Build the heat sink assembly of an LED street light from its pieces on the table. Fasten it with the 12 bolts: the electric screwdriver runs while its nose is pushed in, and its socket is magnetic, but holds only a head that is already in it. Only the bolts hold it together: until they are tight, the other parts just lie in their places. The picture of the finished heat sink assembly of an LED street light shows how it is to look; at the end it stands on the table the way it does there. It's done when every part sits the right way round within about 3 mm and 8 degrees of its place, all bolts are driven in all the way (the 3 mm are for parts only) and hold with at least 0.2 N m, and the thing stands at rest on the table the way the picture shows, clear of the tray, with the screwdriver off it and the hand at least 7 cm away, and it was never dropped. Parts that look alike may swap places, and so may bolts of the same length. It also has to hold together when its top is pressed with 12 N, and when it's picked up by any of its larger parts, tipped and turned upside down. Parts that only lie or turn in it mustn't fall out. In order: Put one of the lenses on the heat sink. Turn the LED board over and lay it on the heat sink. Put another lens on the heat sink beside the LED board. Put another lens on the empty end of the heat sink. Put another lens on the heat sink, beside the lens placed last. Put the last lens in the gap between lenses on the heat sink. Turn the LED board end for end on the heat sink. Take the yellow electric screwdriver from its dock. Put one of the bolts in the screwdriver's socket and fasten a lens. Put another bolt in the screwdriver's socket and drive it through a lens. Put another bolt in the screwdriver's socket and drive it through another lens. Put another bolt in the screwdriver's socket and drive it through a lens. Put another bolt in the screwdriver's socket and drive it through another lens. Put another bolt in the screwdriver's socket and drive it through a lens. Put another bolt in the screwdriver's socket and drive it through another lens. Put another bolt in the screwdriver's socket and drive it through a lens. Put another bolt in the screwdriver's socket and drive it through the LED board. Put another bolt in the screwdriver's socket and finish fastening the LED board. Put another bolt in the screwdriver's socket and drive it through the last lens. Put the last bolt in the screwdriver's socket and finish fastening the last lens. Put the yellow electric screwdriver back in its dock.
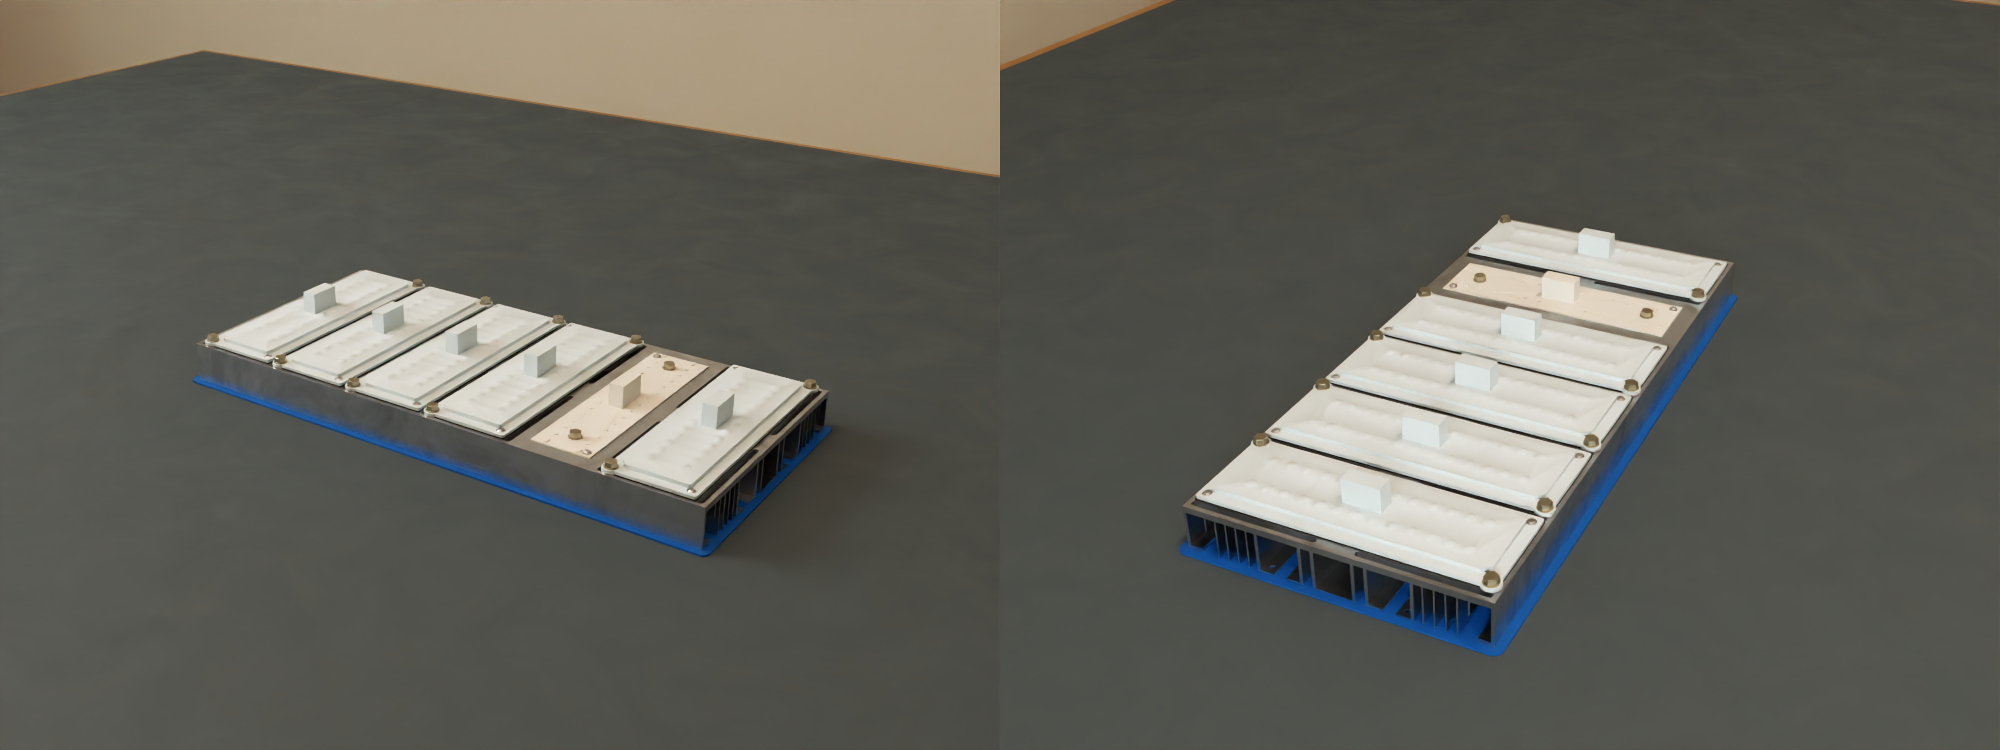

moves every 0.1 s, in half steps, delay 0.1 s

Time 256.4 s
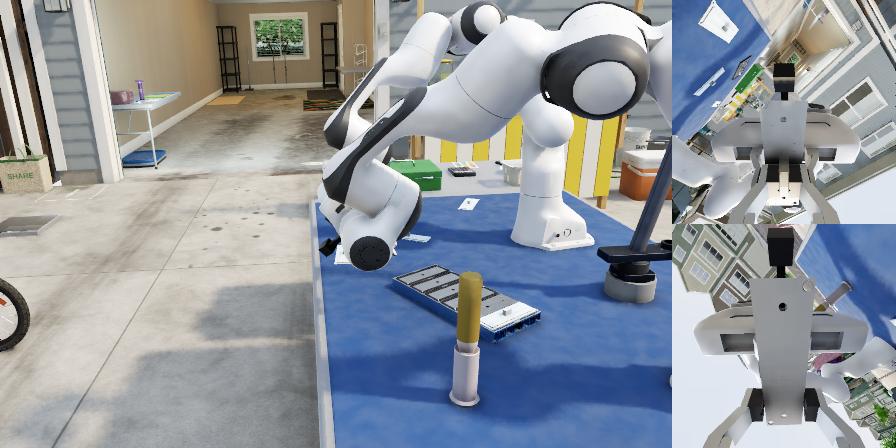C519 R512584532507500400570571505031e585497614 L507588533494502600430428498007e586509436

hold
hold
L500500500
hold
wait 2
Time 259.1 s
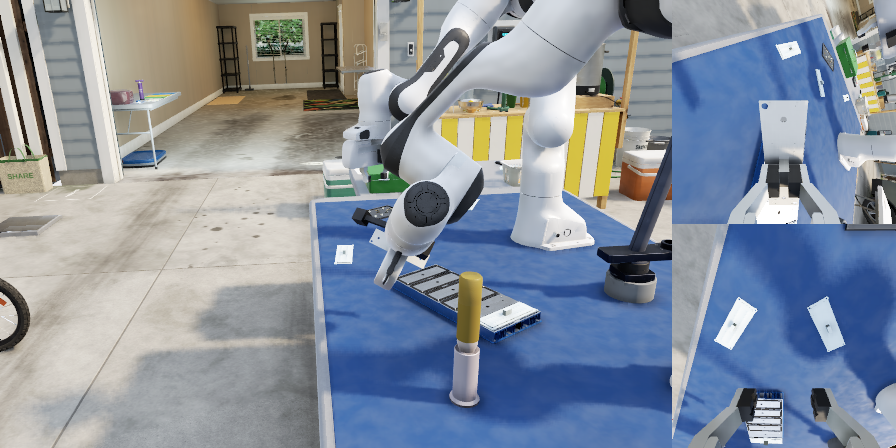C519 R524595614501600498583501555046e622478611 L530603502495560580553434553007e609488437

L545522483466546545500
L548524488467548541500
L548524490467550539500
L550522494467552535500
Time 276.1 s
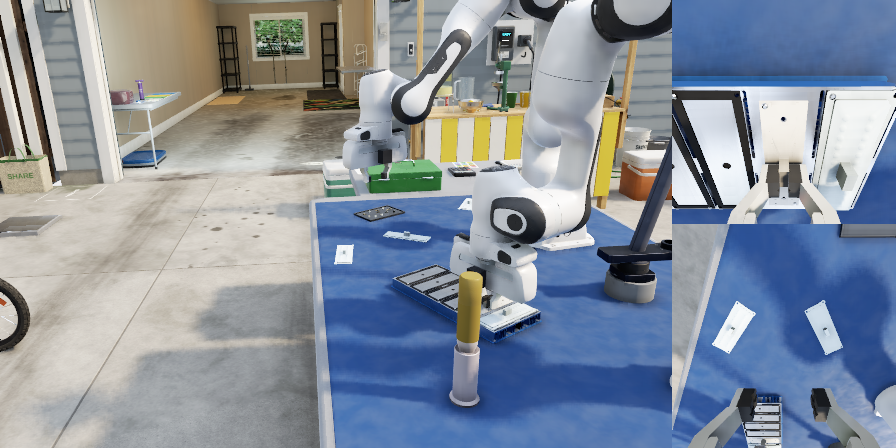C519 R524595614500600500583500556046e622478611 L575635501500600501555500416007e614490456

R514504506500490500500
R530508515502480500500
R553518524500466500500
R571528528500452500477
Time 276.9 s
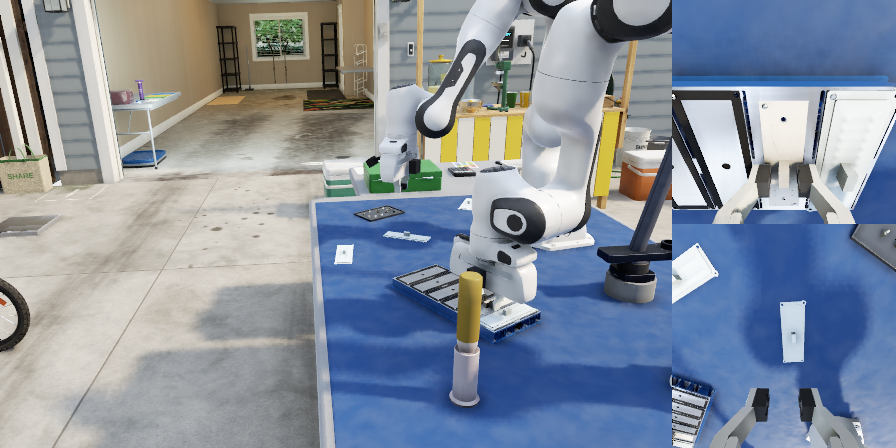C519 R544607622500600499546501589023e629477611 L575635501500600501555500416022e614490456

R516600509502500498500 L502450498500490500500
R506594504 L502436490500482500500
R500570500 L503424466500474500500
R500546500 L510422440500470498500
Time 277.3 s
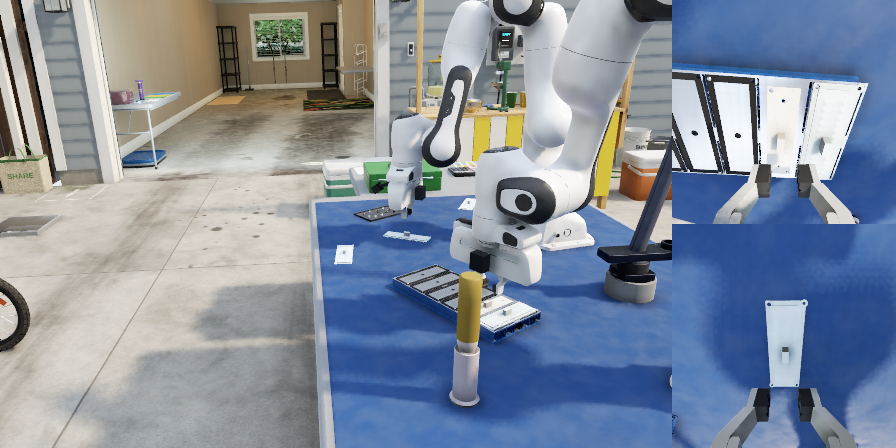C519 R547629623501600500544500590023e607483617 L575622498500600501564501423022e627482448

R496520500 L512422428500468498500
L515426424500468500500
L515424422498468500500
L515424422498466498500
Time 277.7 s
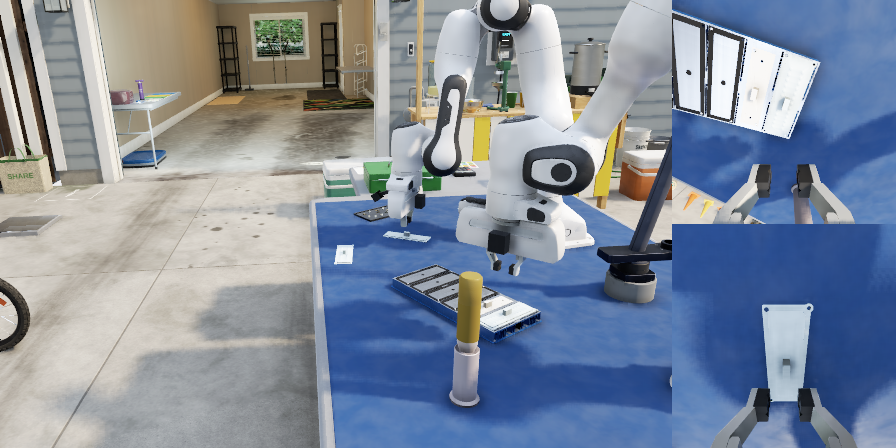C519 R547632623501600500544500590023e604485618 L578608484499600502579502438022e646477440

L515424422498464498500
L515426420498464498500
L513430416498464500500
L515436412498462500500
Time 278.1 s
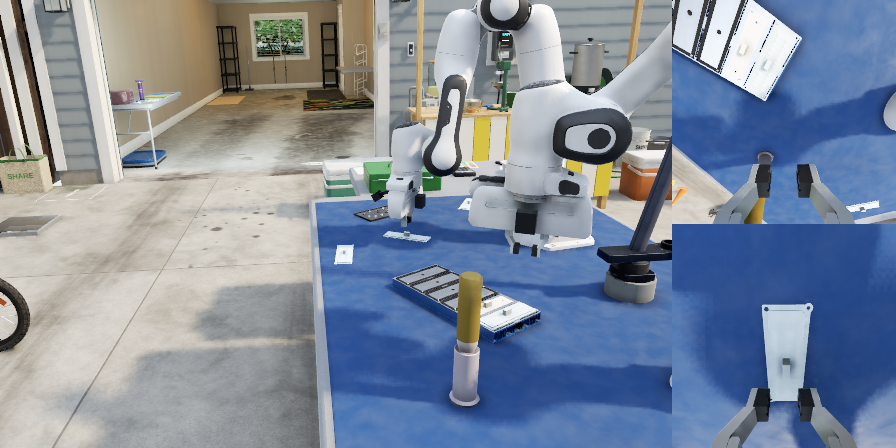C519 R547632623501600500544500590023e604485618 L581592467499600501592501461022e673479430

L517444407498462498500
L517452403498462498500
L517458401498460500500
L519462399498460500500
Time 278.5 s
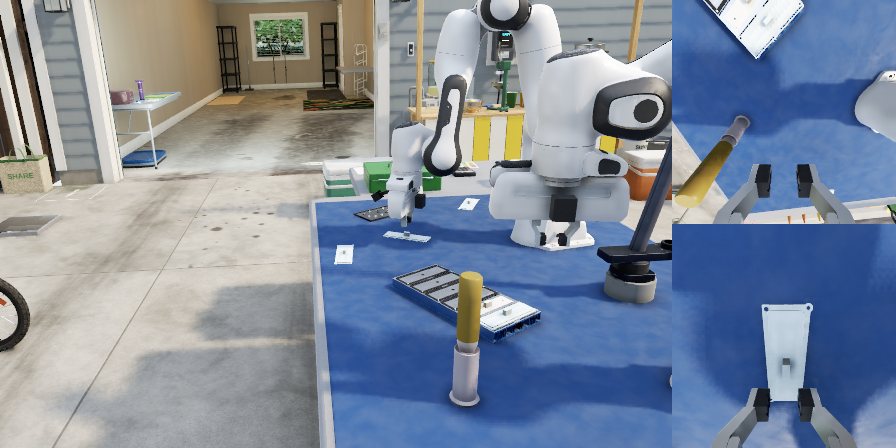C519 R547632623501600500544500590023e604485618 L584580444499600502600501492022e698492430

L521470397498460498500
L522478395498462498500
L520488393498462500500
L520494393496462500500
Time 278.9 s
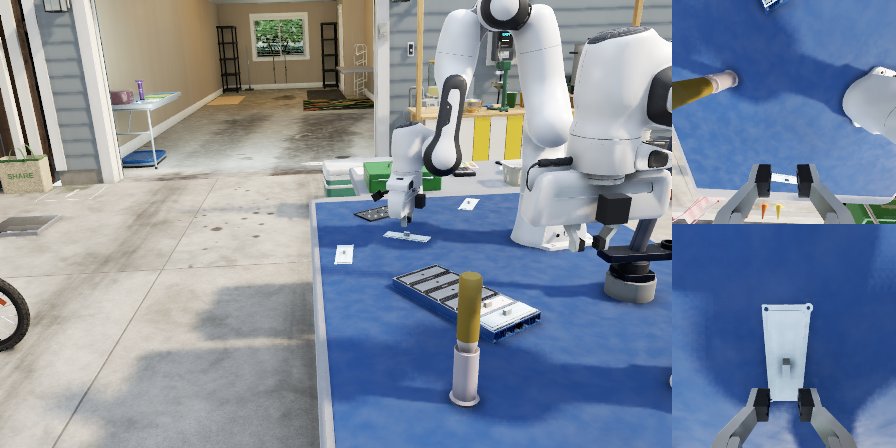C519 R547632623500600500544500590023e604485618 L588575422499600502598501520022e705498439

L520502391496462498500e474488555
L520506389498462498500
L522514391498460498500
L524522393496460500500
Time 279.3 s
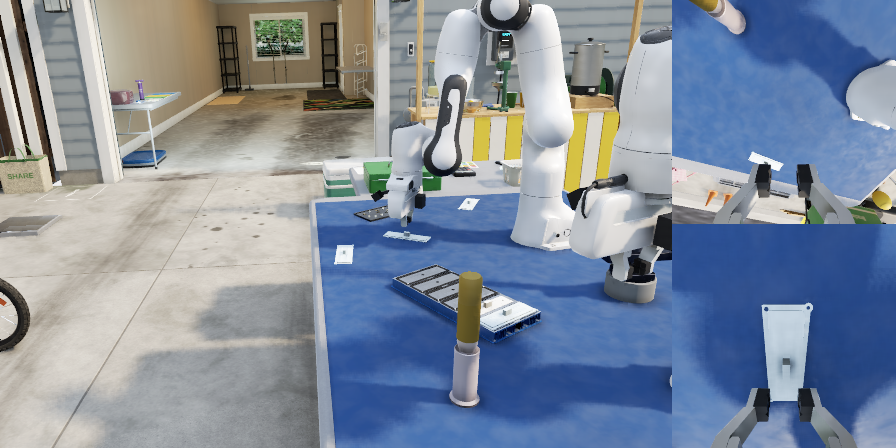C519 R547631623500600500544500590023e604485618 L593576399499600502588500547022e698493448

L520532395496460500500
L515540398498462500500
L517548403498462498500
L519552405496462498500
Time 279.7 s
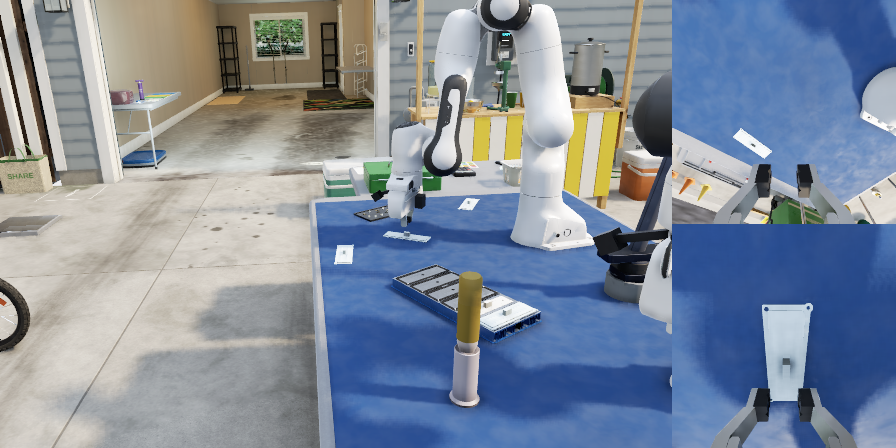C519 R547631623500600500544500590023e604485618 L596582380499600502574500567022e687486447

L519560409496462500500
L517566411498462500500
L517574415498462500500
L517578419496462500500
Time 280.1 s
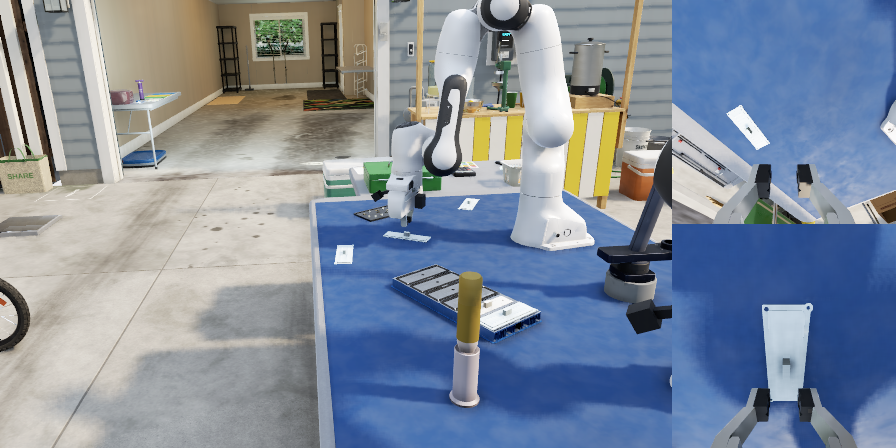C519 R547632623500600500544500590023e604485618 L599595361499600501552499585022e668478436

L517578419496464500500
L515576418498464500500
L515578418498466500500
L515580422498468500500
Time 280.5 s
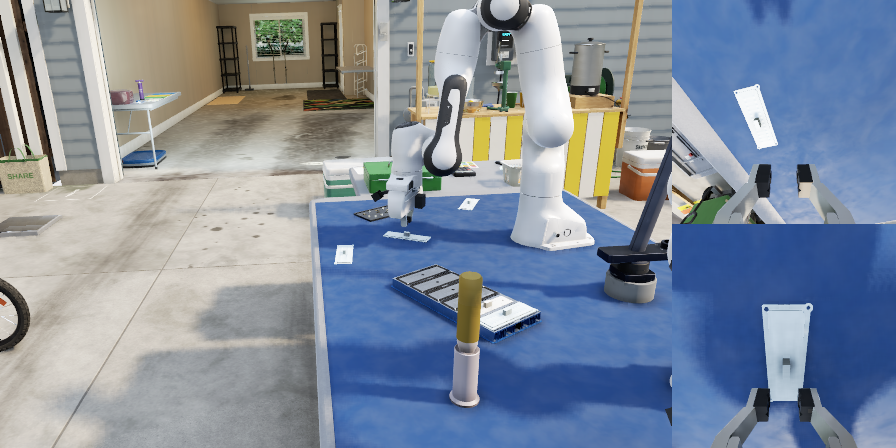C519 R547631623501600500544500590023e604485618 L602611345499600501528500596022e646478418

L514582434498472498500
L512580448498474498500
L509566468496484500500
L505546484496494500500
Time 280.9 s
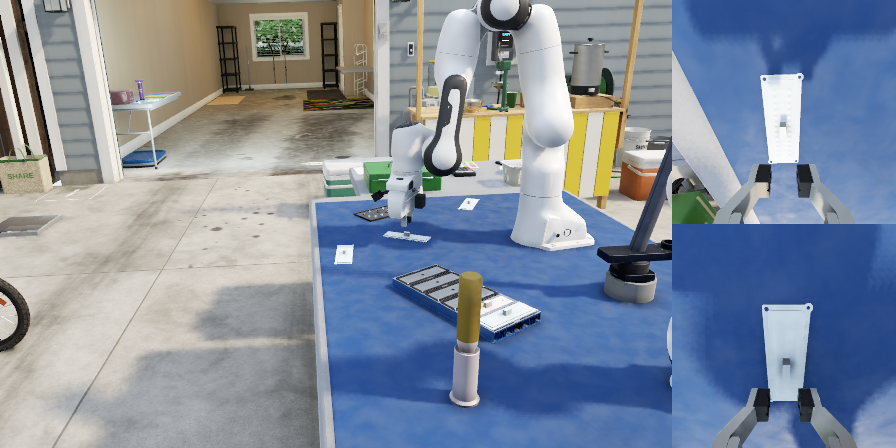C519 R547631623501600500544500590023e604485618 L605628332499600501508499600022e627486402

L500522494
L500508498
hold
L502502500
hold
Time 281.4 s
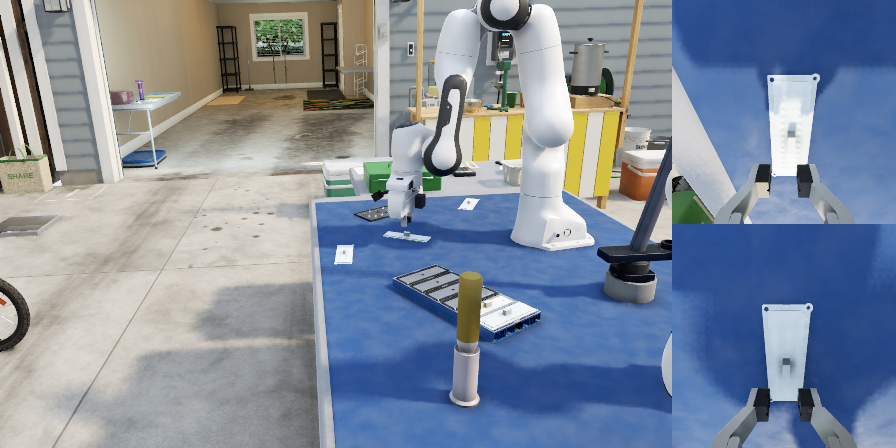C519 R547632623500600500544500590023e604485618 L605632331499600499507501600022e623490397

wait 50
R500504500 L498504502
R502518502 L494514508
R504530502 L492526512
R502536502 L494534508
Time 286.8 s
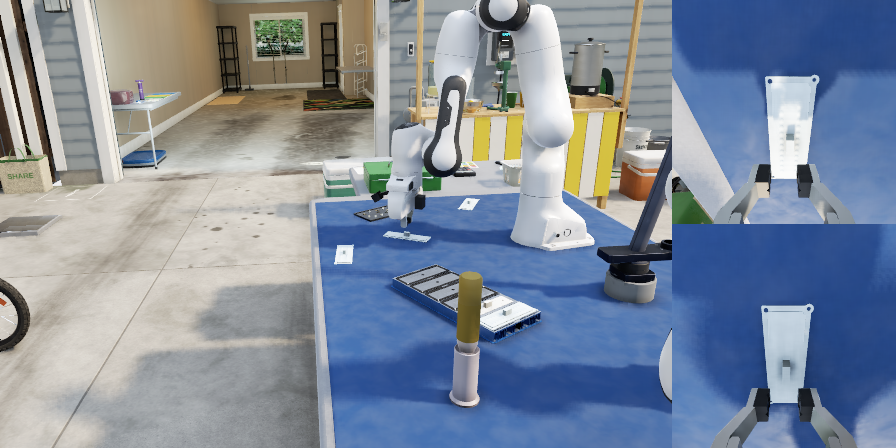C519 R547634624501600500544500590023e600487619 L604634332499600499507501600022e621492395

R500532502 L498534504
R500524500 L500524502
R500514500 L500514502
R500506500
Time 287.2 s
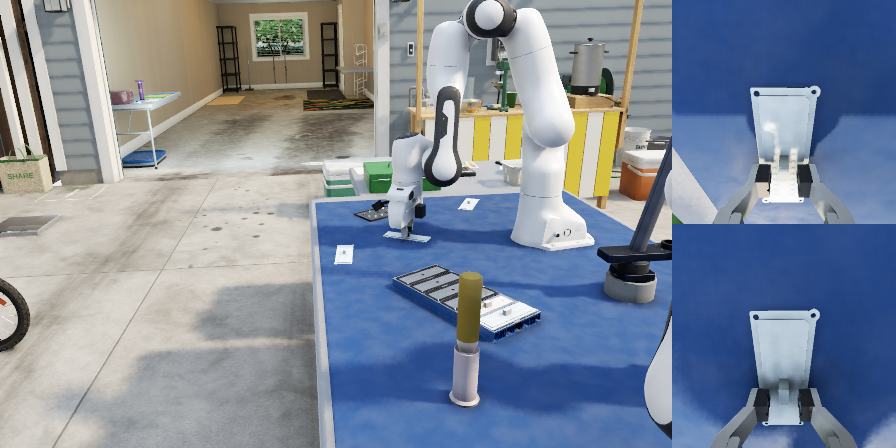C519 R547640624501600500544500590023e595490619 L604640333500600499507501600022e619495392

hold
R500500500
R500500500500500500483 L500500500500500500485
hold
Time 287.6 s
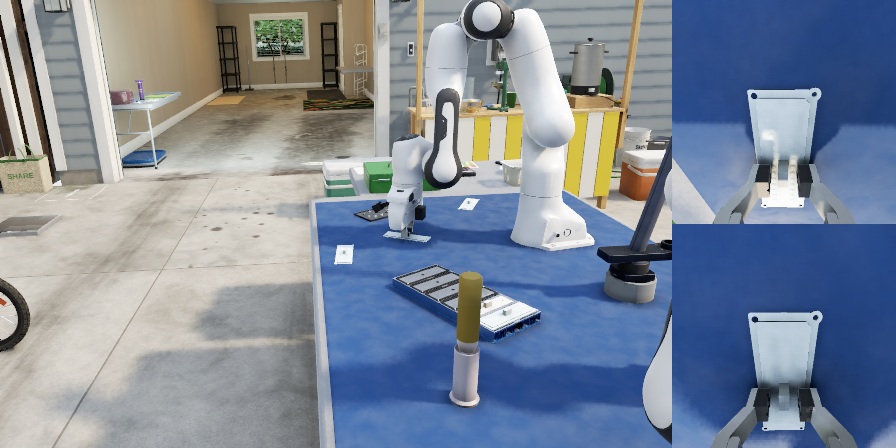C519 R547640624500600500544500590023e594491619 L604640333499600499507501600022e619495392

hold
hold
hold
hold
R500500500500500500497 L500500500500500500497
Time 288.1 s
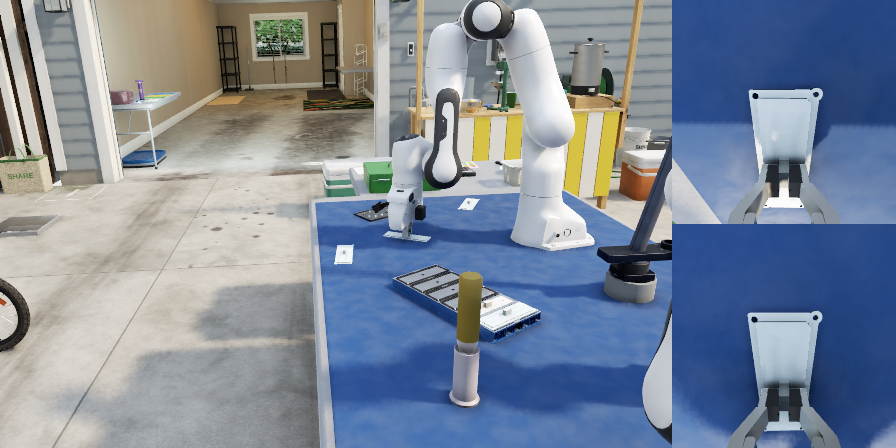C519 R547640624501600500544500590007e594491619 L604640333500600499507501600007e619495392

hold
hold
hold
hold
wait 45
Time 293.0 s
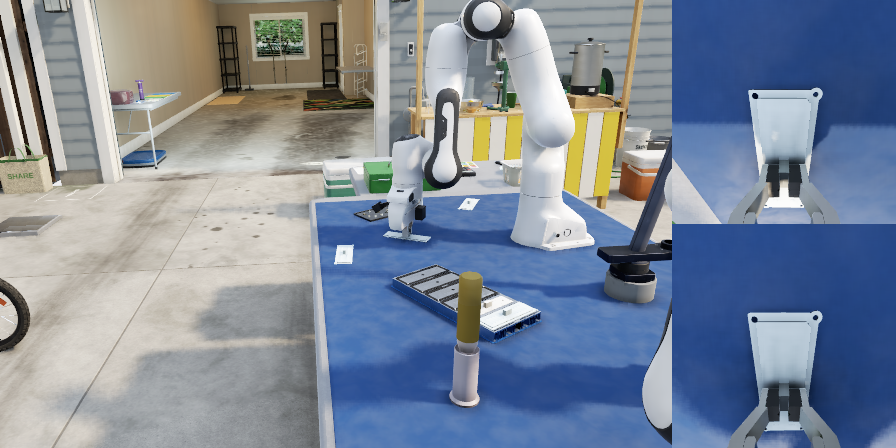C519 R547640624501600500544500590006e594491619 L604641333500600499507501600007e619495391

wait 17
L500490500
L500476500
L500452498500496500500
L500432500502490500500
L498414512500482500500
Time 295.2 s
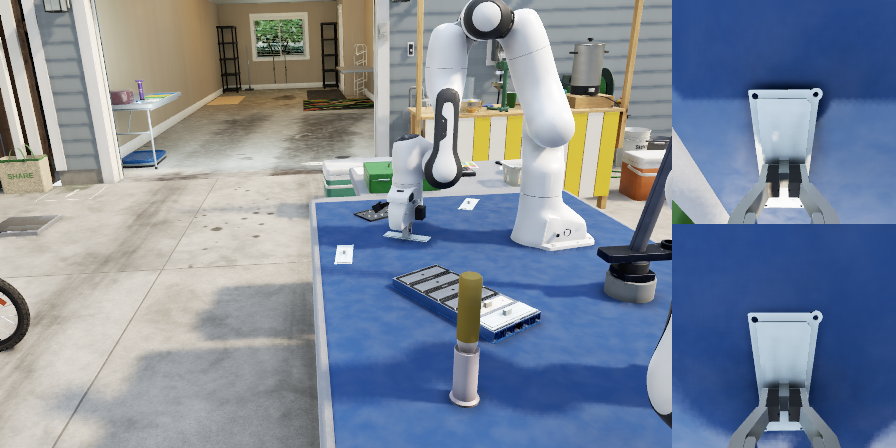C519 R547640624501600500544500590006e594491619 L604635333499600499506501600007e621492395

L491408538500476500500
L486412560500476500500
L486420572502478500500
L485426578502478498500
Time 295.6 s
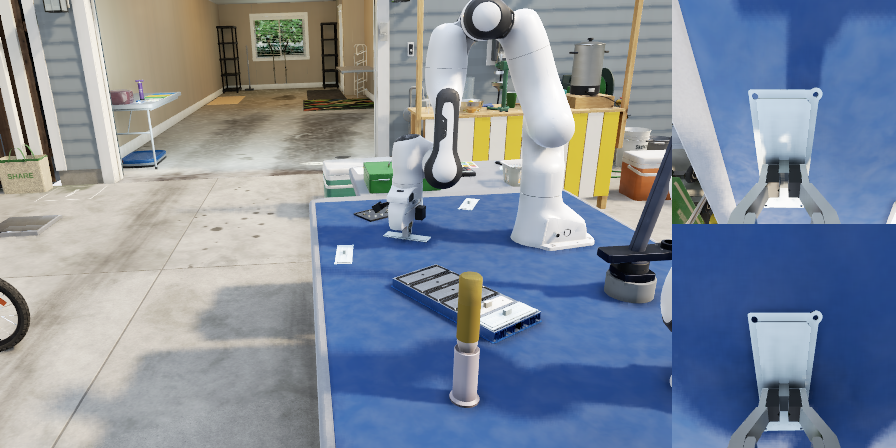C519 R547640624500600500544500590006e594491619 L602617340499600499490501600007e635481411

L483424581502478498500e611484580
L483424581500478500500
L483424581500476500500
L481430583502476500500
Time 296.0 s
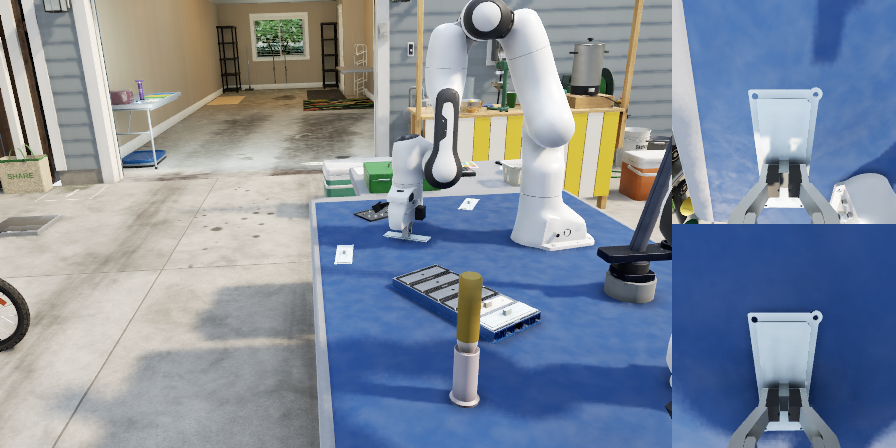C519 R547640624500600500544500590006e594491619 L598599359499600498471502596007e664478432

L481432585502476500500
L481438589502476498500
L479442595502476498500
L479450599504480500500
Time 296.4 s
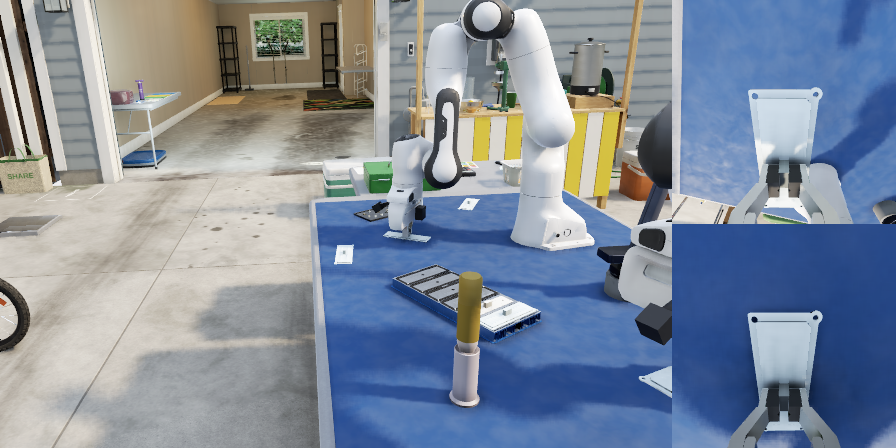C519 R547641624500600500544500590006e594491619 L595585378500600498454502589007e681484447

L479456603504486500500
L478466607502492500500
L478472607
L478480607
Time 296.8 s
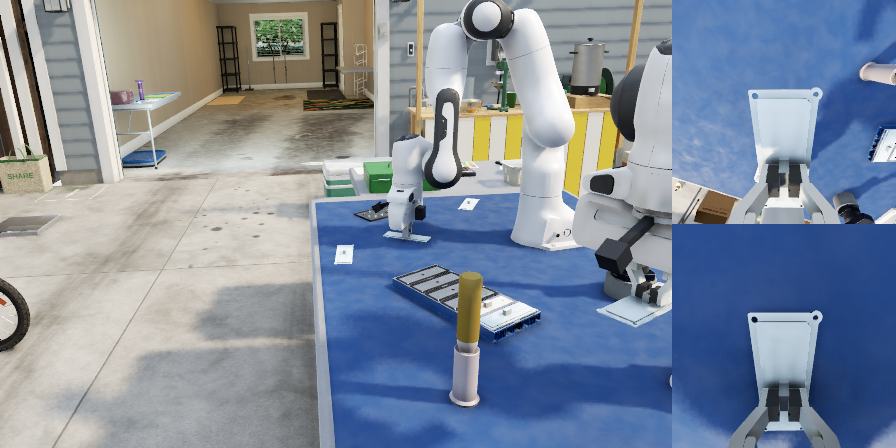C519 R547641624501600500544500590006e594491619 L591577397499600498445501584007e692491452

L478486609
L478492609
L478498607
L476504607
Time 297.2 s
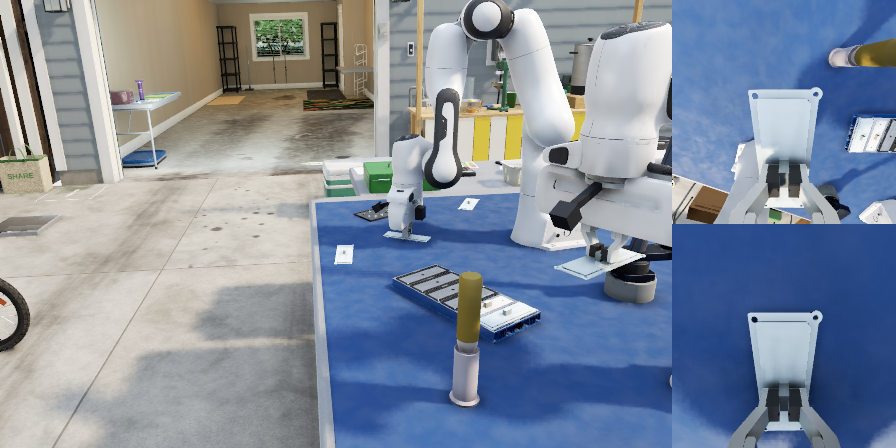C519 R547640624501600500544500590006e594491619 L587574420499600498445502584007e701496450

L476512609
L476520609
L476526605
L477532603
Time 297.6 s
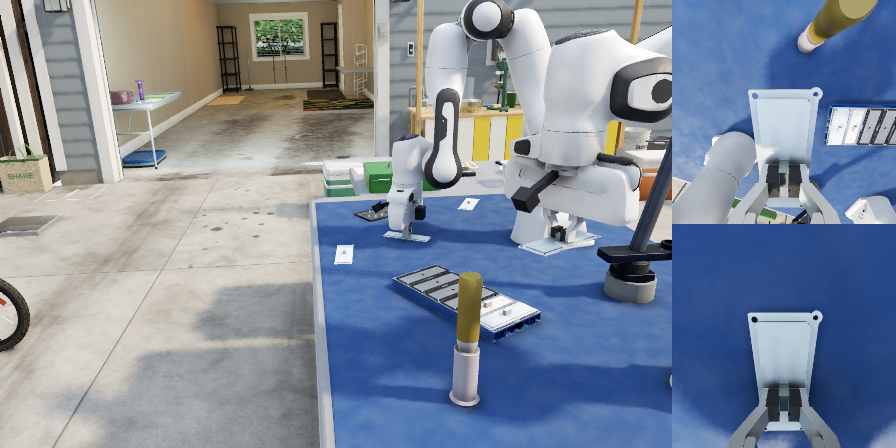C519 R547640624501600500544500590006e594491619 L582577445499600498445501584007e696491444

L477538603
L477546601
L477554597
L477560595
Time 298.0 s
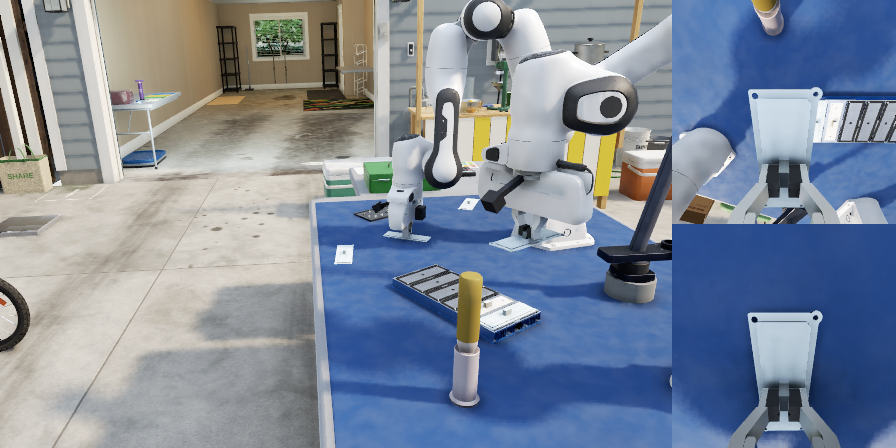C519 R547640624500600500544500590006e594491619 L578584464500600498445501584007e685485443

L479566591
L481572587
L481574583
L481576583
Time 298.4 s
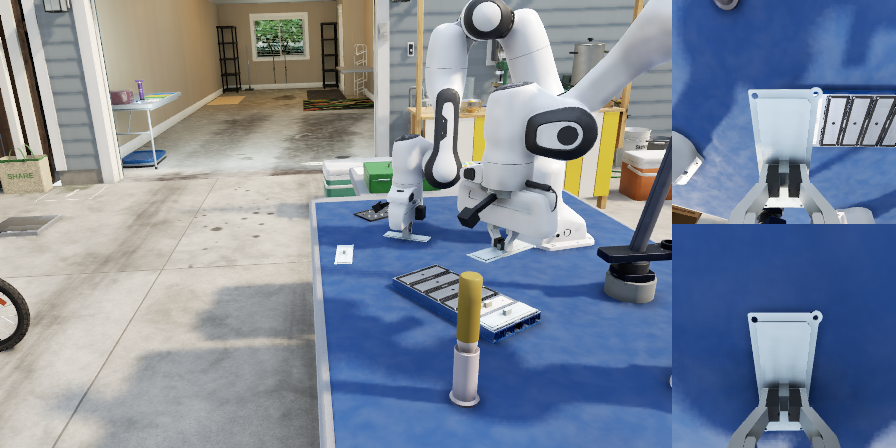C519 R547640624500600500544500590006e594491619 L573599485500600498445502584007e655478447

L483574581
L485572582
L485576582e337544477
L488582570
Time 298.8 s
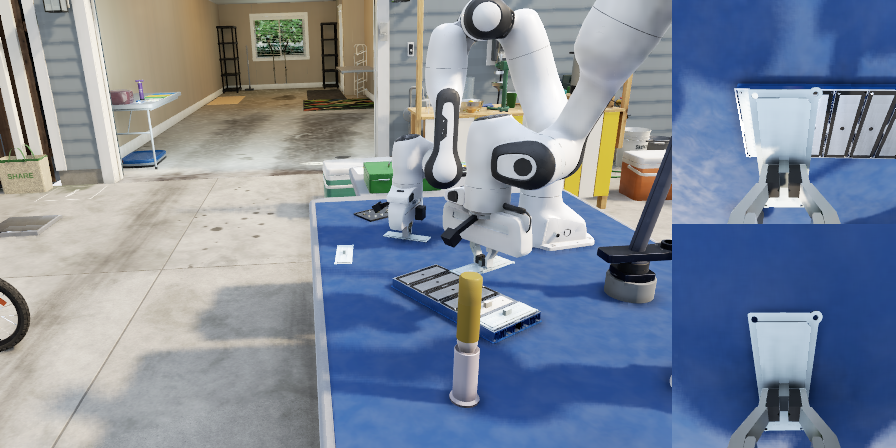C519 R547640624500600500544500590006e594491619 L570612500500600498445502584007e630480444

L494584552
L497570532504500500500
L499548516
L500526504
